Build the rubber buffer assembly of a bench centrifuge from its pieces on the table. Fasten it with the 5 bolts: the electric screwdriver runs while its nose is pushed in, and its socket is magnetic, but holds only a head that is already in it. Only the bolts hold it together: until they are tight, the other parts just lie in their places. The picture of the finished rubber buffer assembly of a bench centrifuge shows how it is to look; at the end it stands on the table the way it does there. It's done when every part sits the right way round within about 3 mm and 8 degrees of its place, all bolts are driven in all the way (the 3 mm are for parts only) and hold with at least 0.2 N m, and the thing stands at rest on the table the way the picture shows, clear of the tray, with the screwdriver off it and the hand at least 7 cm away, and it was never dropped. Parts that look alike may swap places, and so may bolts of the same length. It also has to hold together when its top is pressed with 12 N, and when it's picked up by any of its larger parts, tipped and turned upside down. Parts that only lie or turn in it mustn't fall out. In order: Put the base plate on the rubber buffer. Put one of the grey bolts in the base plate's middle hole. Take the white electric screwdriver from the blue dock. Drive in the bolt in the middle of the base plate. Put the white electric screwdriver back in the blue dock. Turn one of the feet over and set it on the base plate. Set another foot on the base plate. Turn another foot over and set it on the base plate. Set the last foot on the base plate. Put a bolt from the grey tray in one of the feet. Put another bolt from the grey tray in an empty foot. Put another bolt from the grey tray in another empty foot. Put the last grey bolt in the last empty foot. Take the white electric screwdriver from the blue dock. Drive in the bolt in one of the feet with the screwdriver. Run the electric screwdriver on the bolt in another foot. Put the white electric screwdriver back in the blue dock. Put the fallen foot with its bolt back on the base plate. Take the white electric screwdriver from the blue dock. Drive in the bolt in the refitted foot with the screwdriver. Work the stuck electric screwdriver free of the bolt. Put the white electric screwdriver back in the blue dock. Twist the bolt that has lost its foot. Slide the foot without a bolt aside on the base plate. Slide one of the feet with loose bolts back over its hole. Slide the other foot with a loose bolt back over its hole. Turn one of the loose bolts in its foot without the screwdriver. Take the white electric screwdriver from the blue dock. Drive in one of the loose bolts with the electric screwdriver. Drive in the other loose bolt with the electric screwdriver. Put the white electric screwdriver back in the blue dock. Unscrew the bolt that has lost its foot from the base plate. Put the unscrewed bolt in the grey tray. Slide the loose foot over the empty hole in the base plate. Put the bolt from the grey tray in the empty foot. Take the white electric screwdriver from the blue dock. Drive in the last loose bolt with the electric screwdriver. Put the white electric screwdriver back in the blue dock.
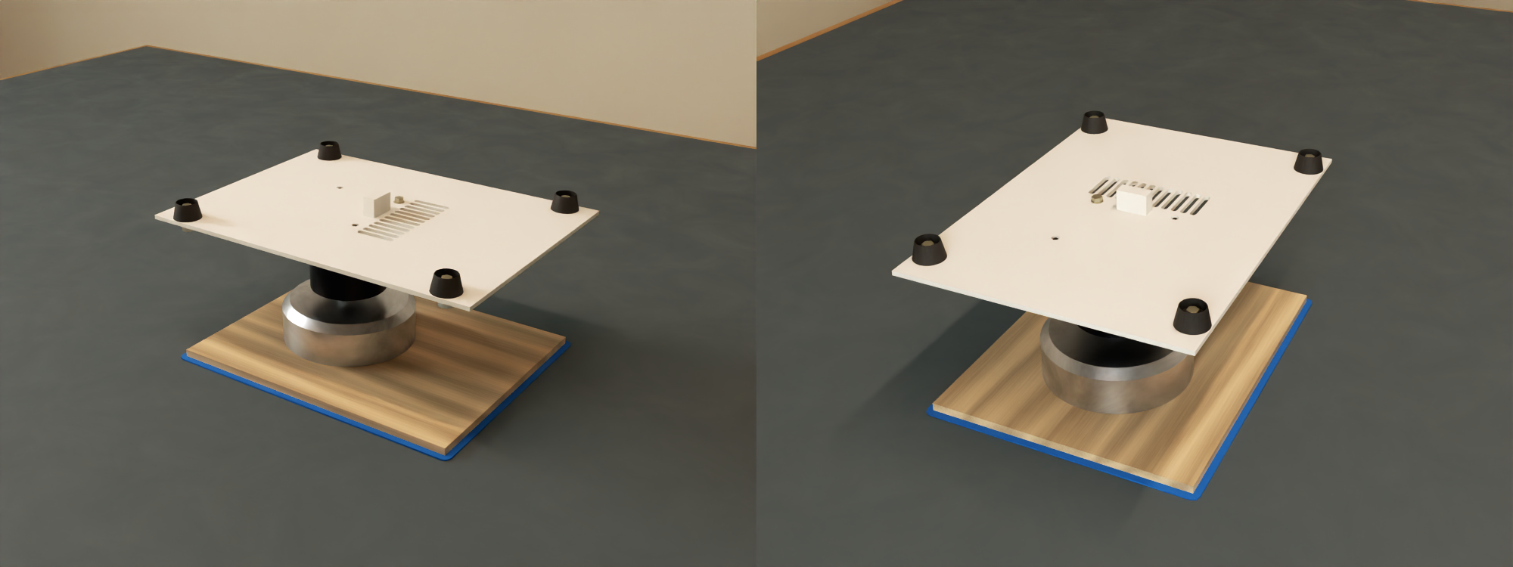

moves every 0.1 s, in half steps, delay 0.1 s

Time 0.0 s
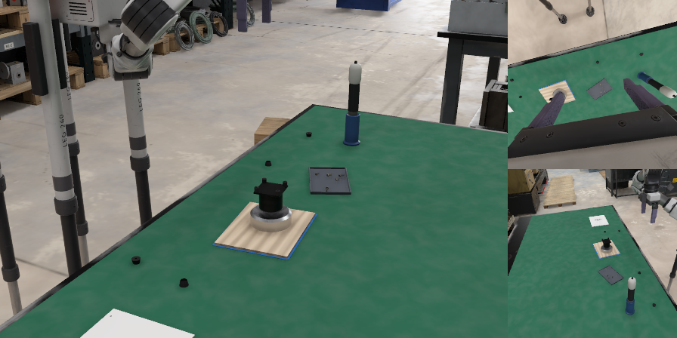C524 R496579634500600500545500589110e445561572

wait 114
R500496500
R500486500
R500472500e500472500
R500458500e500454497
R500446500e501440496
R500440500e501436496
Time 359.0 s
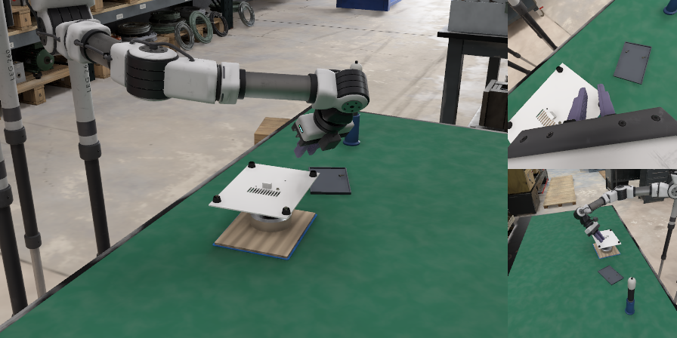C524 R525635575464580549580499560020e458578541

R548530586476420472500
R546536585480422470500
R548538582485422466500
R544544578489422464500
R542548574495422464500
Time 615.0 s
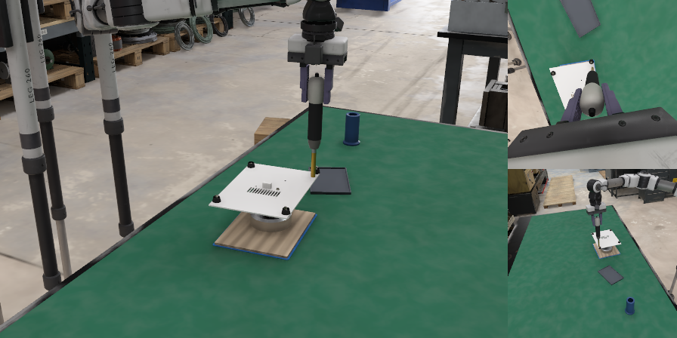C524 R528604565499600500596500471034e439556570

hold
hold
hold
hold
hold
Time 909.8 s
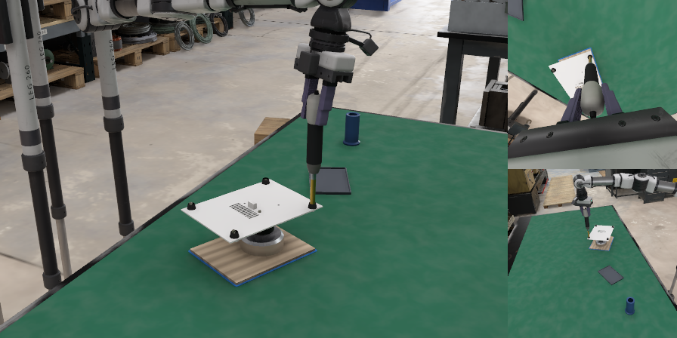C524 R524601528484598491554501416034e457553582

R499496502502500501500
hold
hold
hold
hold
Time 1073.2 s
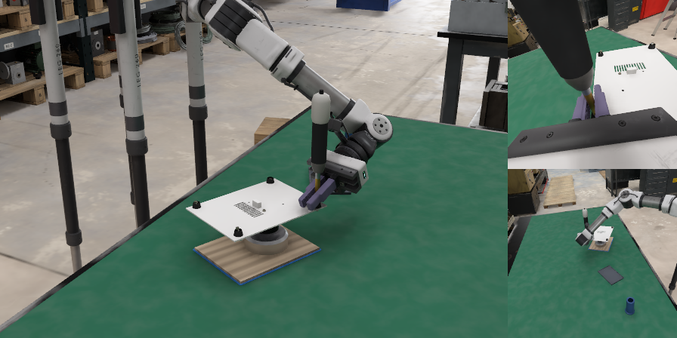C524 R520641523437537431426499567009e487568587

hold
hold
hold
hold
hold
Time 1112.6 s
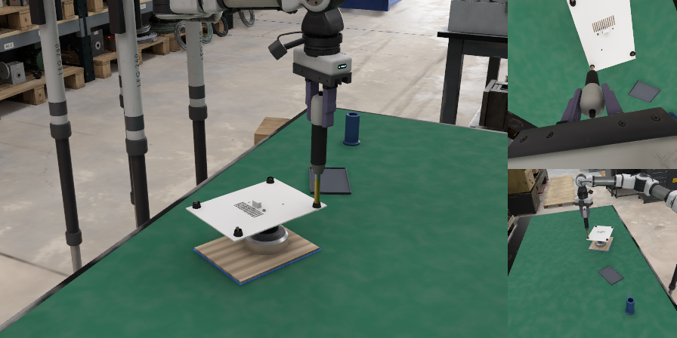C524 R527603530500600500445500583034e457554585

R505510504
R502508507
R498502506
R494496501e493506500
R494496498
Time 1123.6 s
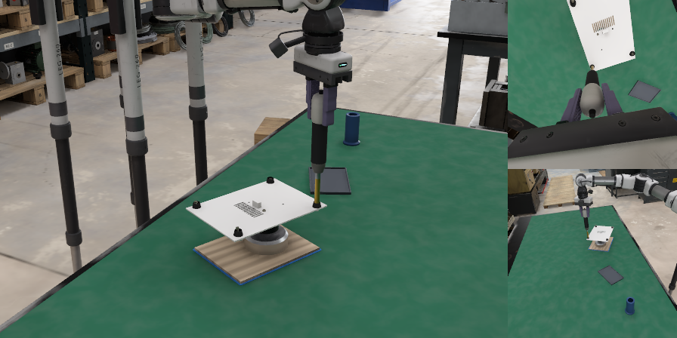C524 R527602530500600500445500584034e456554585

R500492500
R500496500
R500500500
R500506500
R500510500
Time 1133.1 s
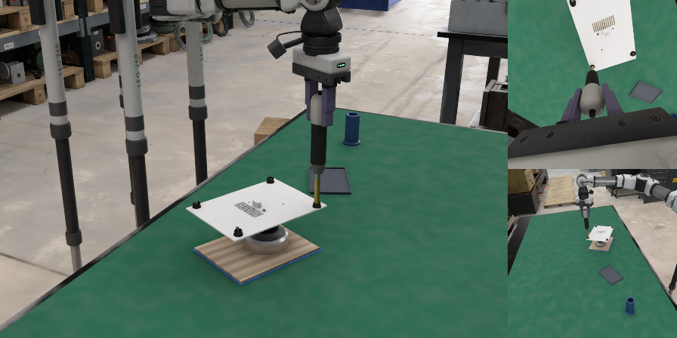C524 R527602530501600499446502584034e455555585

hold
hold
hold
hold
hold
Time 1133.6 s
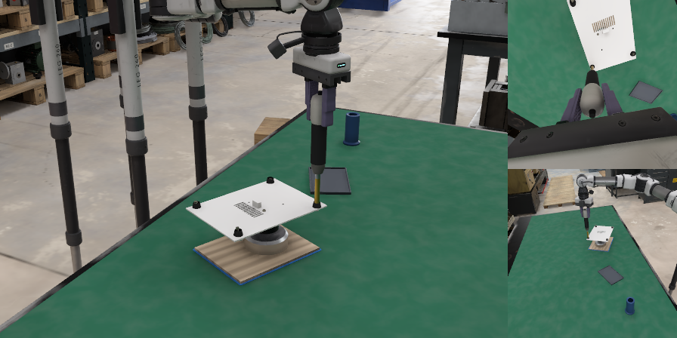C524 R527602531501600499446502584034e455555585

hold
R499512502
R499512504498500499500
R498514506
R496514505498500499500
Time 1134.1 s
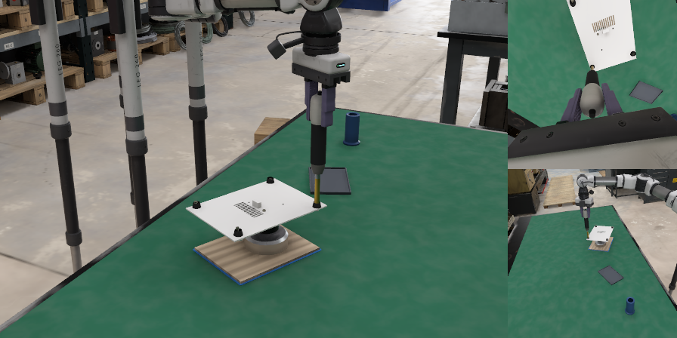C524 R526603531501600498446503584034e454555585

R495516506498500499500
R495516506
R495516506498500499500
hold
hold
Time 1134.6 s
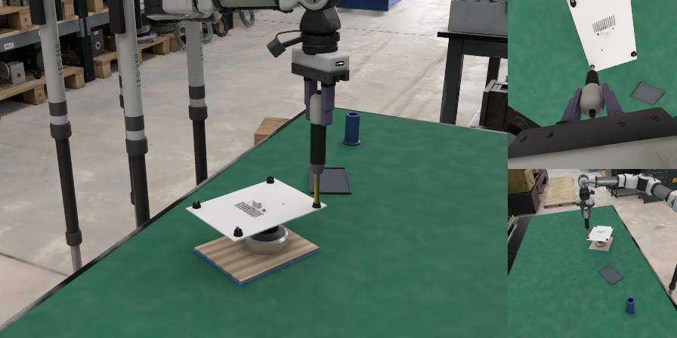C524 R526603532502600495446505584034e452554586

hold
hold
hold
hold
hold
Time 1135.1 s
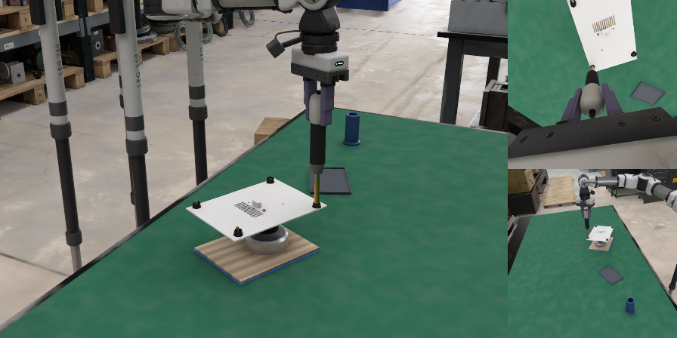C524 R526603532502600495446505584034e452554586

hold
hold
hold
hold
hold
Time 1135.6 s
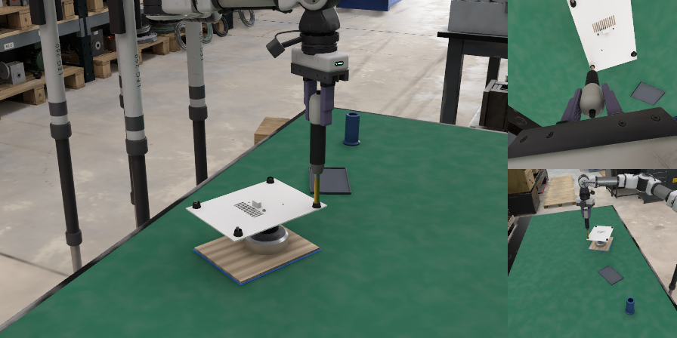C524 R526603532502600495446505584034e452554586

hold
hold
hold
R496516499504500498490
R497516500504500498490
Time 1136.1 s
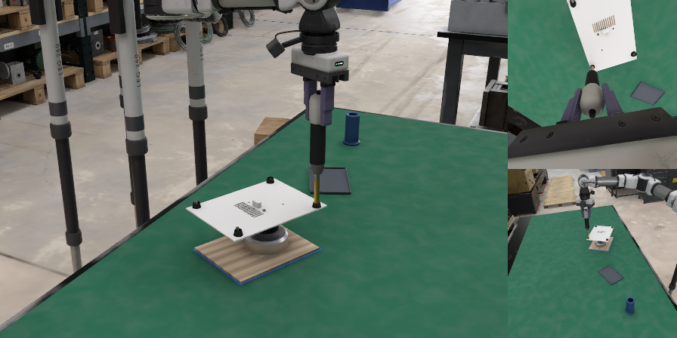C524 R526603532502600495446505584034e452554586

R494516501504500498490
R494516501504500498490
hold
hold
hold
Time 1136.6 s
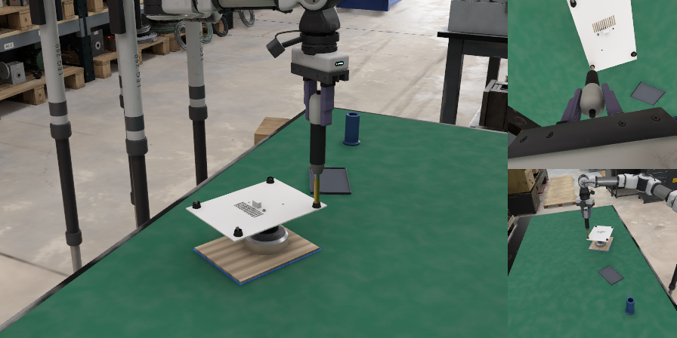C524 R526603532502600495446505584034e452554586

hold
hold
hold
hold
R496518502502500497500
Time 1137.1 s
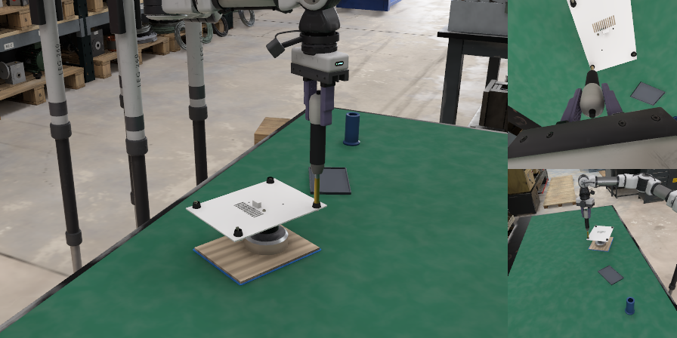C524 R526603532502600495446505584034e452554586

hold
R495520504502500497500
R495522504502500497500
R495522504
R492524504501500496500
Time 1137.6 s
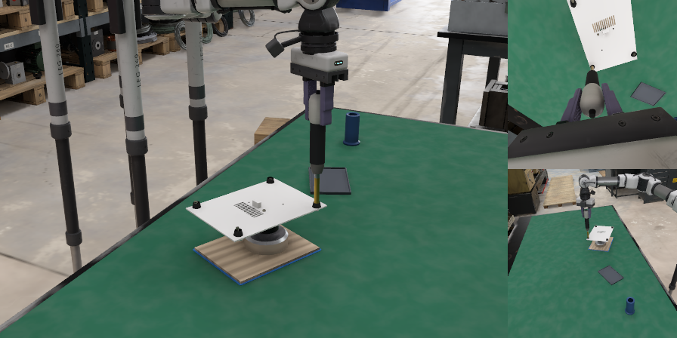C524 R526603532502600494446506584034e451554586

hold
R493524502502500497500
R496524502
hold
hold
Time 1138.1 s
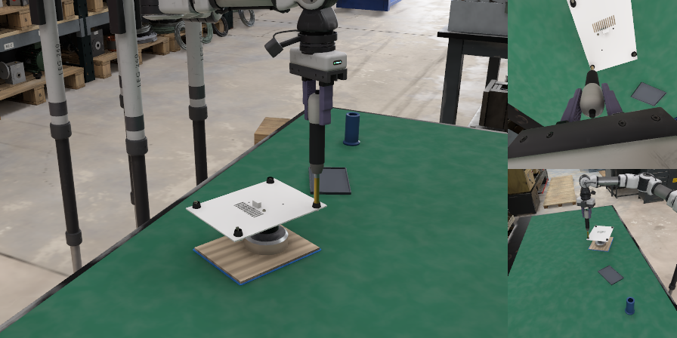C524 R526603532503600493446507584034e450554586

hold
hold
hold
hold
hold
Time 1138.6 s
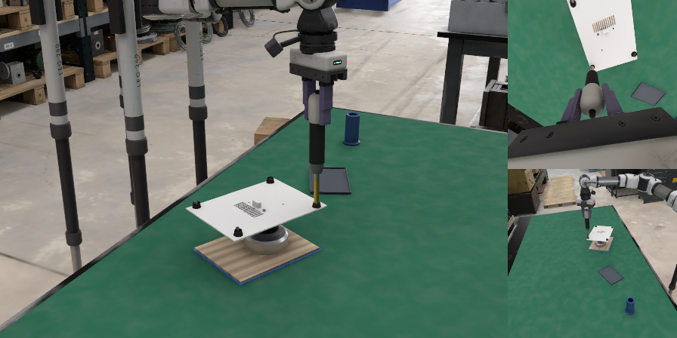C524 R526603532503600494446507584034e450554586

hold
hold
hold
hold
hold
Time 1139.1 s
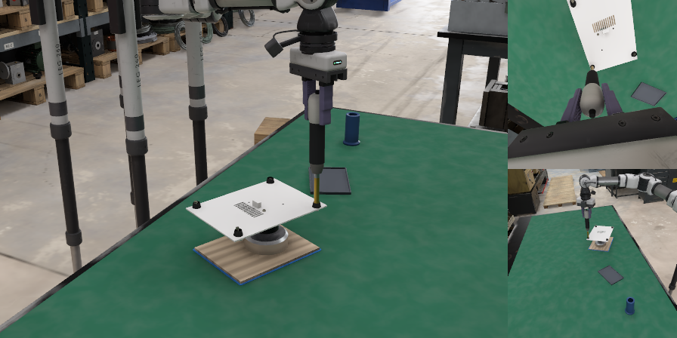C524 R526603533503600493446507584034e450554586

hold
hold
hold
hold
hold
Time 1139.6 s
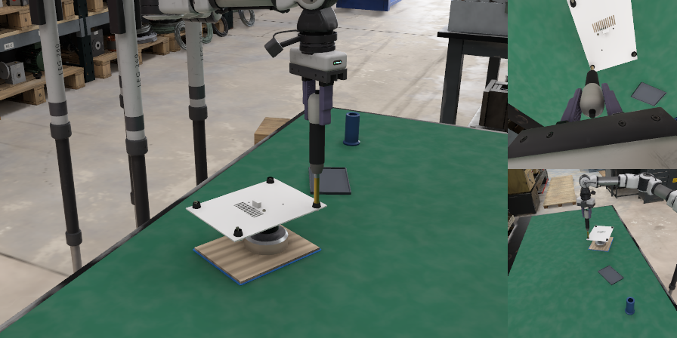C524 R526603533503600493446507584034e450554586

hold
hold
hold
hold
R497522500504500498500
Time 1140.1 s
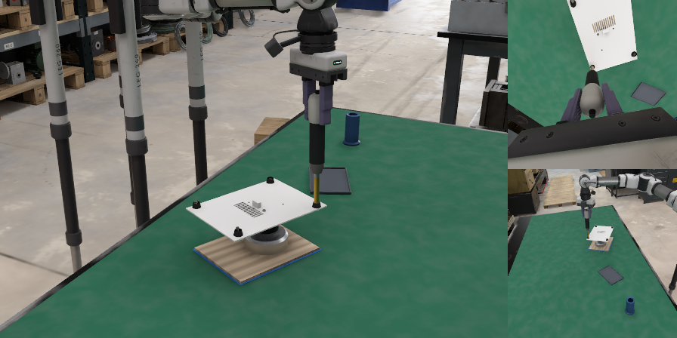C524 R526603533503600493446507584034e450554586

R498522496506500499500
R501520496507500500500
R500518493
R500514493507500500500
R502512491
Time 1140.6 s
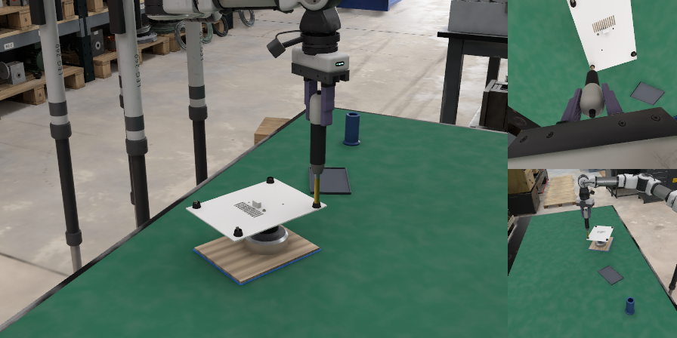C524 R526603531501600496446504584034e453554586

hold
R498512496504500498500
hold
hold
hold
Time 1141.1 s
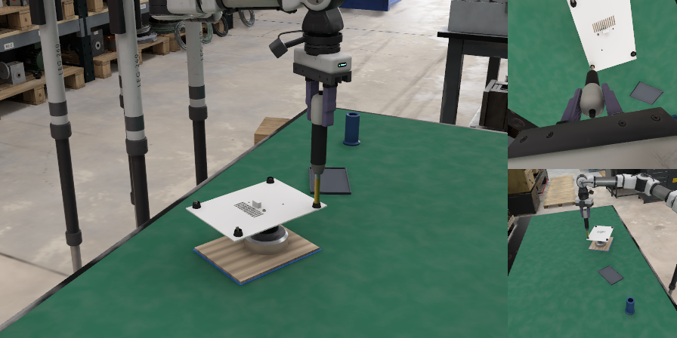C524 R527603531500600497445503584034e455554585

hold
hold
hold
hold
hold
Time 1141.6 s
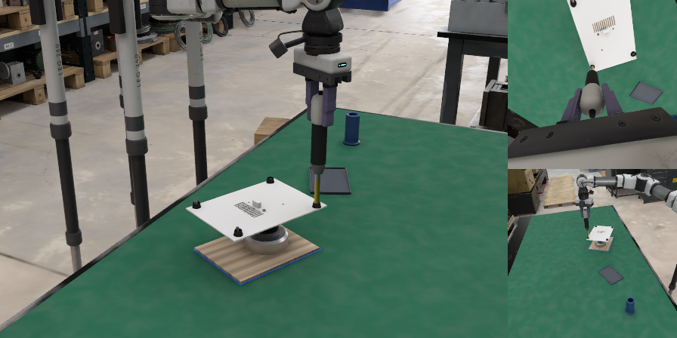C524 R527603531500600497445503584034e455554585

hold
hold
hold
hold
hold
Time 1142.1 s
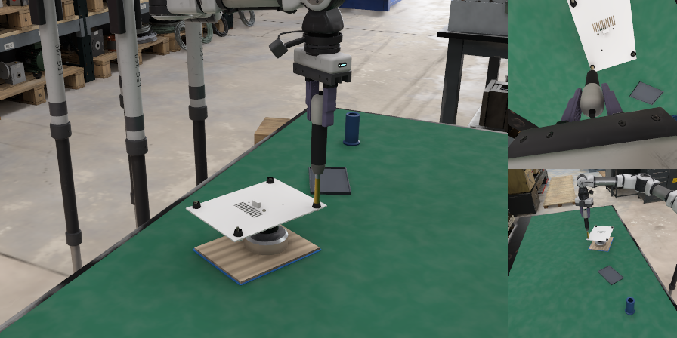C524 R527603531500600497445503584034e455554585

hold
hold
hold
hold
hold
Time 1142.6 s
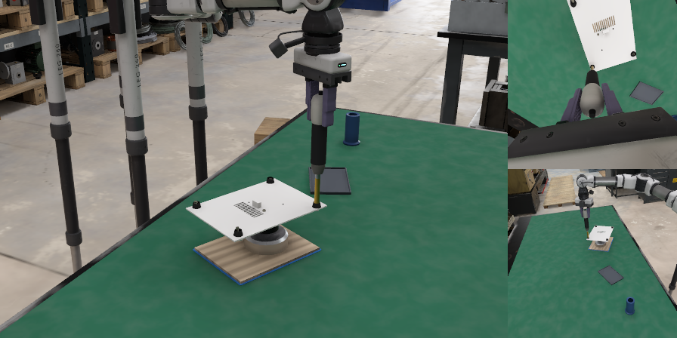C524 R527603531500600497445503584034e455554585

hold
hold
hold
hold
hold
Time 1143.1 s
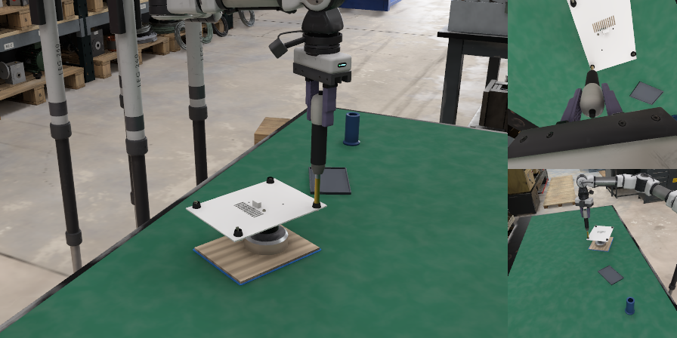C524 R527603531500600497445503584034e455554585

hold
hold
hold
hold
hold
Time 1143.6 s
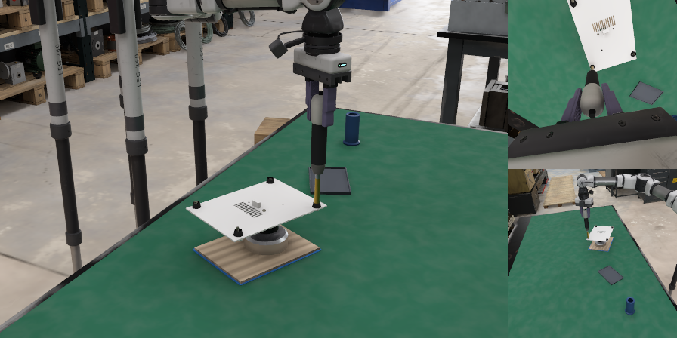C524 R527603531500600497445503584034e454554585

hold
hold
hold
hold
hold
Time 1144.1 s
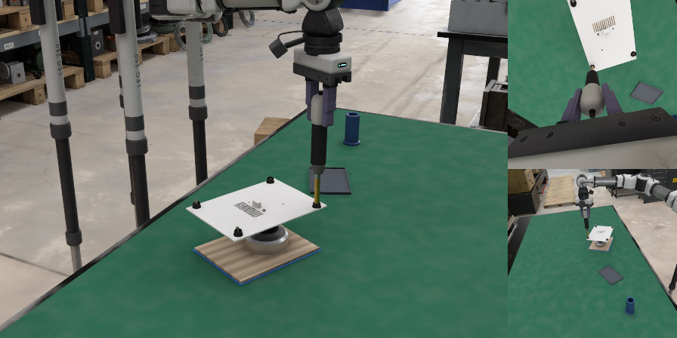C524 R527603531500600497445503584034e455554585

hold
hold
hold
hold
hold
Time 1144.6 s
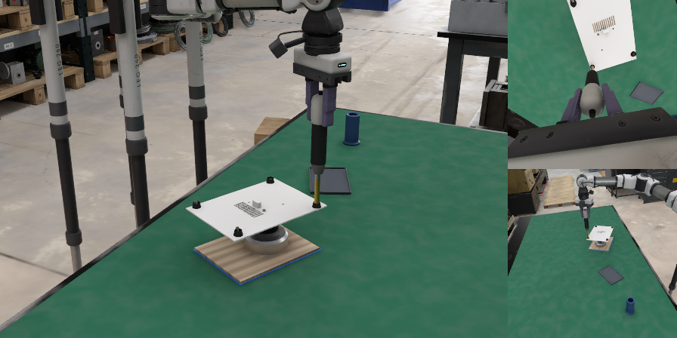C524 R527603531500600497445503584034e454554585

hold
hold
hold
hold
hold
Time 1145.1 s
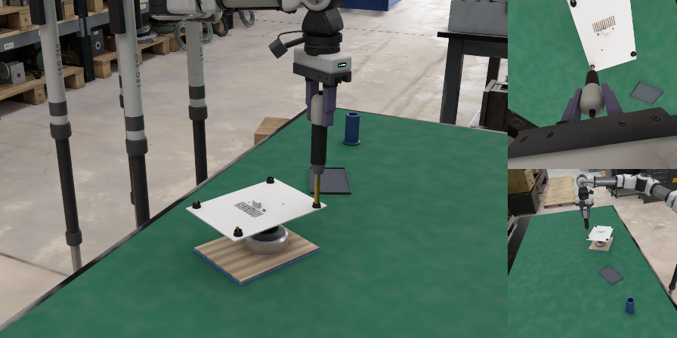C524 R527603531500600497445503584034e454554585

hold
hold
hold
hold
hold
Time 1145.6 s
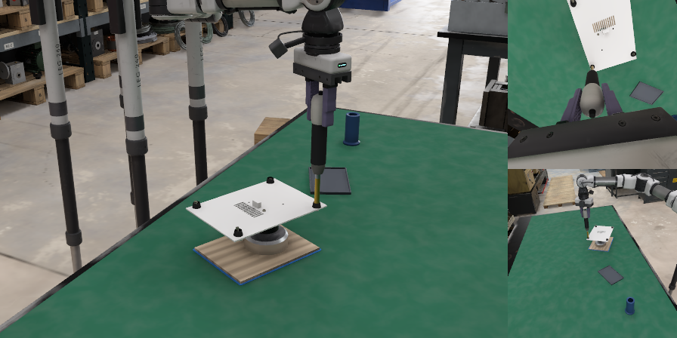C524 R527603531500600497445503584034e455554585

hold
hold
hold
hold
hold
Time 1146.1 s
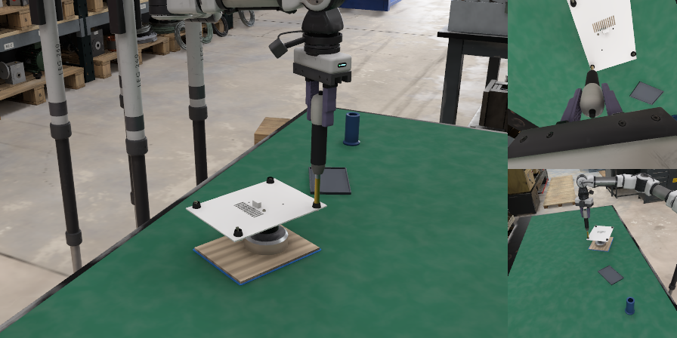C524 R527603531500600497445503584034e455554585

hold
hold
hold
R498512499501500498500
R502508501
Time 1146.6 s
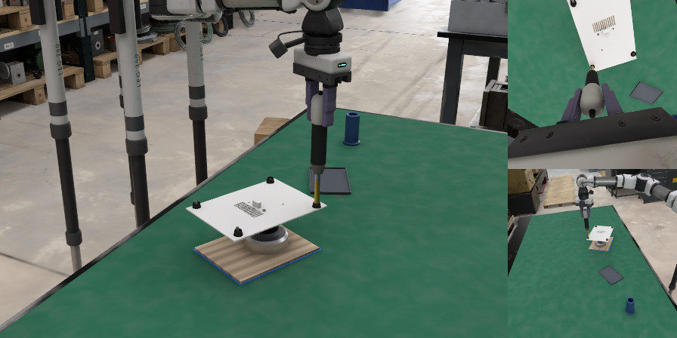C524 R527603531500600497445503584034e454554585

R503506502498500499500
R502504504497500500500
R502502504497500500500
R500500503
R499500502
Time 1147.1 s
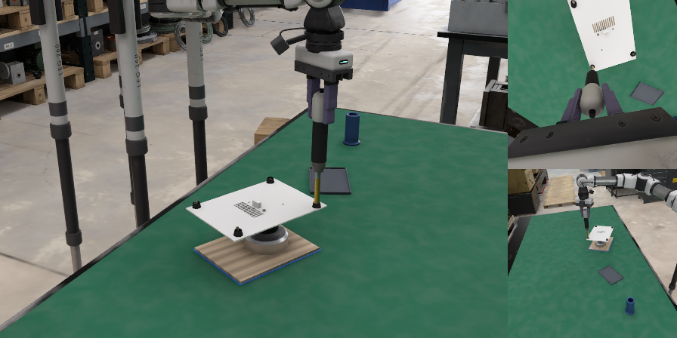C524 R527602532499600495445504584034e454553586

hold
hold
hold
hold
hold
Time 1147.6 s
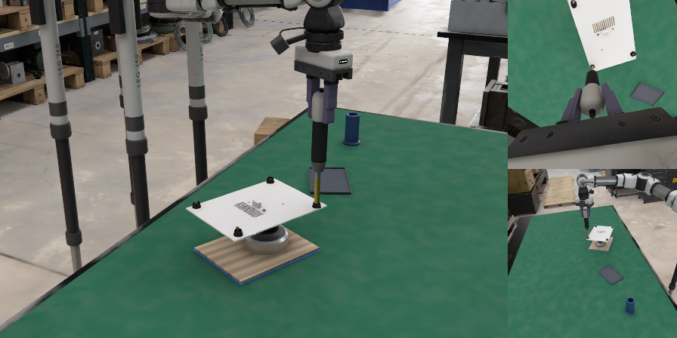C524 R527602532499600495445504584034e454553586

hold
hold
hold
hold
hold
